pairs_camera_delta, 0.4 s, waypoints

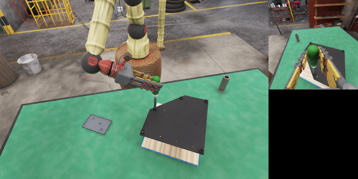R 92 -27 692, 91 27 32, 5 69 -72, 35. Base. Camera 776, -6 -71 -70

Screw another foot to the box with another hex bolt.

position x=+1 y=+3 z=+3 rotation rx=-0.1 ry=-0.1 rz=+0.2 grip=-9 | base forward=+0 left=+0 turn_left=+0.0
